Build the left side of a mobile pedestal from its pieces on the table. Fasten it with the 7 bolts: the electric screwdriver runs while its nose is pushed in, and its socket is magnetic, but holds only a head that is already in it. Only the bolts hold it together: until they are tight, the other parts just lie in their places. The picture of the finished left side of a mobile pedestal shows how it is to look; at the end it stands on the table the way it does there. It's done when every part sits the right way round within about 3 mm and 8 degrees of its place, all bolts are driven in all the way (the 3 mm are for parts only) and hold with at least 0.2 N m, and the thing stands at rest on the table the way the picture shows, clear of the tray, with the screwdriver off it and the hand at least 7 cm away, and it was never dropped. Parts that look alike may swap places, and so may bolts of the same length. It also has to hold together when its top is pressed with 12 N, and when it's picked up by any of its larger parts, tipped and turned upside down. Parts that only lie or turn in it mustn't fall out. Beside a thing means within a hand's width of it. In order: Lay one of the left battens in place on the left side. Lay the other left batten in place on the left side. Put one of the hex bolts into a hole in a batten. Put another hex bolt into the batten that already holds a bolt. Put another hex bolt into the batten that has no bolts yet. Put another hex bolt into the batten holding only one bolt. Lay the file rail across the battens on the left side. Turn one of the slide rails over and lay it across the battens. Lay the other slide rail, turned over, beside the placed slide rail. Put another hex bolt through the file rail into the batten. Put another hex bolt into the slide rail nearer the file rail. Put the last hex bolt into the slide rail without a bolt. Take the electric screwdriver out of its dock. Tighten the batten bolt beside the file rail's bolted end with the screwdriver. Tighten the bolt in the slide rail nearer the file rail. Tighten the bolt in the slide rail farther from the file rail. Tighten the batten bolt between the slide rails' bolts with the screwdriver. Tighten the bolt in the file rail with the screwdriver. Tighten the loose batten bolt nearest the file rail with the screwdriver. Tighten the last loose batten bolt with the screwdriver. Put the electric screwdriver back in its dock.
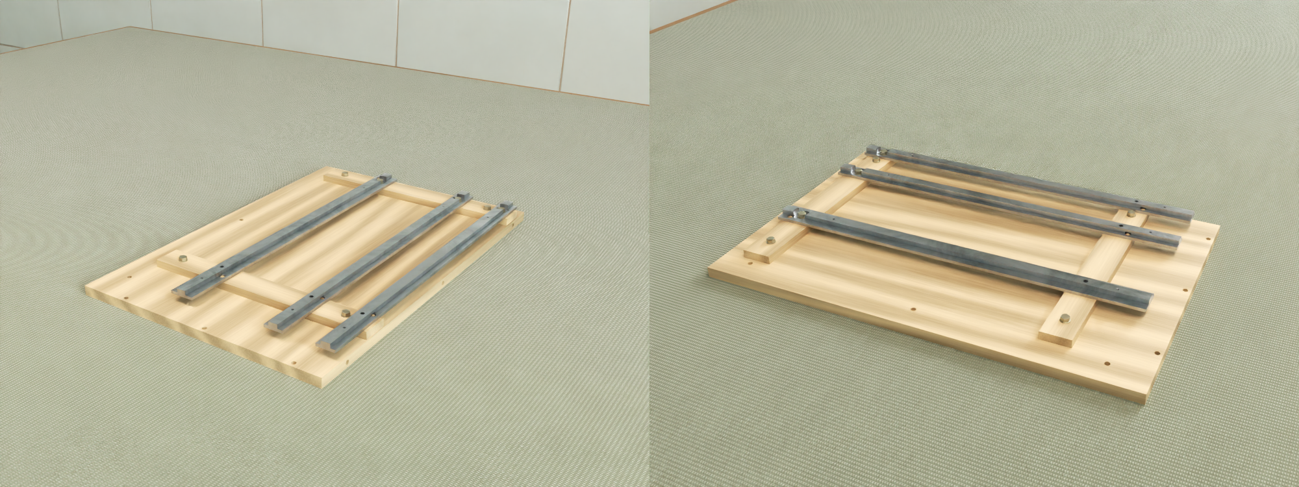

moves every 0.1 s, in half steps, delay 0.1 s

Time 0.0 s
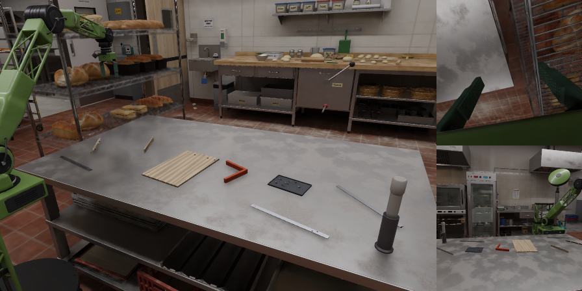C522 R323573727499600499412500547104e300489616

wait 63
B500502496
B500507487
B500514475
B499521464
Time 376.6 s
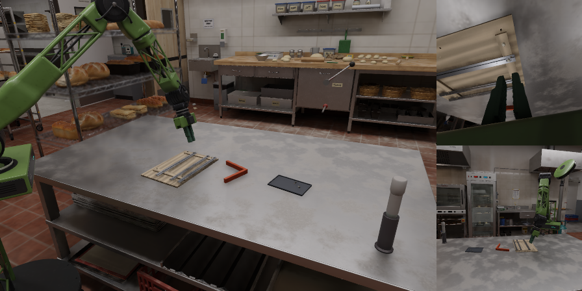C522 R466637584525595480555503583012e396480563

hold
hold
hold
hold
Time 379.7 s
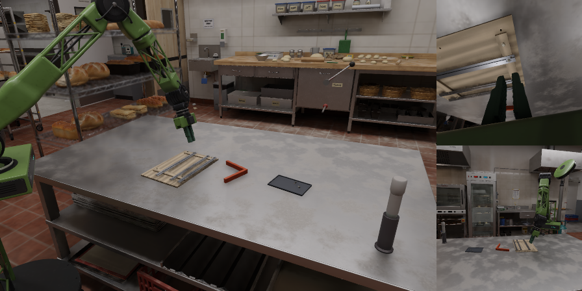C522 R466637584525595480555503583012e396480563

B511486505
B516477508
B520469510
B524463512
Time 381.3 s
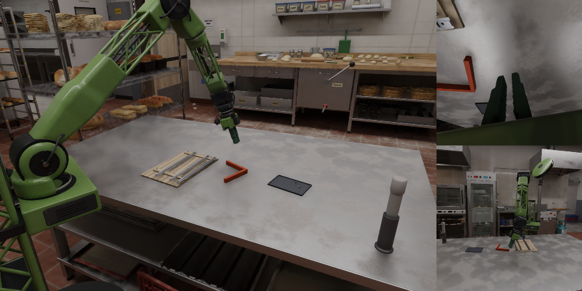C522 R523637576528595484540503592012e457480544

B515467511
B511474508
B507482505
B504491503
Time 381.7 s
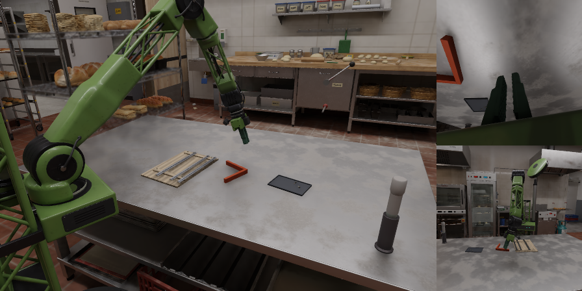C522 R534637575529595485537503593012e469480540

hold
hold
hold
hold
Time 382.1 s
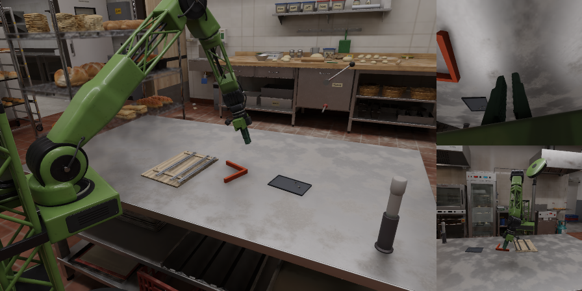C522 R535637574529595486537503593012e471480540

hold
hold
hold
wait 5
R503500494499498504500
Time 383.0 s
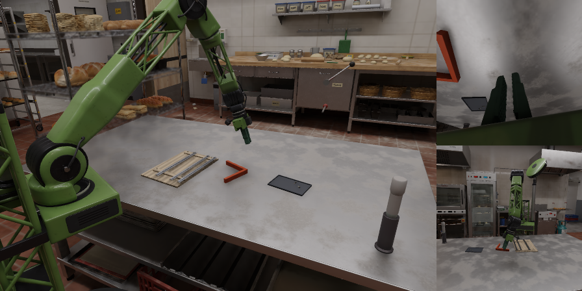C522 R535637574529595486537503593012e471480540

R508502485497494510500
R514504474496488518500
R519506466495484523500
R524504461494482525500
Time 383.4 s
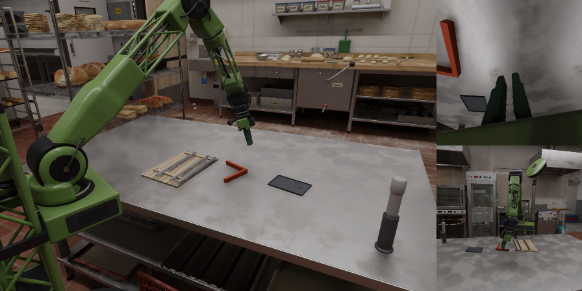C522 R537638570520597485530509595012e474481537

R526504457494480529500
R527504451494478531500
R528504445493478533504
R533504438490474539500
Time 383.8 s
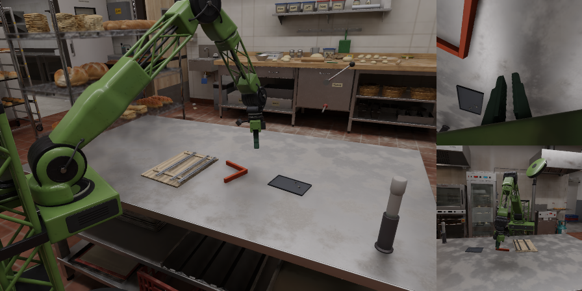C522 R543639560501598482511518598012e483484530

R540506429489468547500
R544506419489466553500
R544504413487464553506
R546502414487464553500
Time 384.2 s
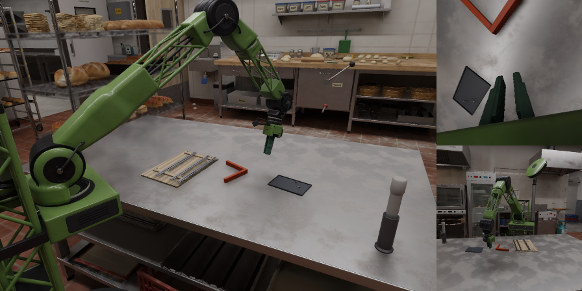C522 R551640543471591471480524595021e498495522

R548500414487464553500
R549500412487464553500
R547500412485464550500
R548502416485466548500
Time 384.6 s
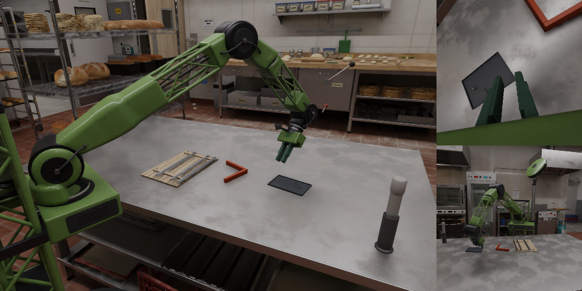C522 R561639524449572453446516583022e514513516

R545506422488468545500
R537514439489474535500
R526520459490482525500
R515522478494488513500
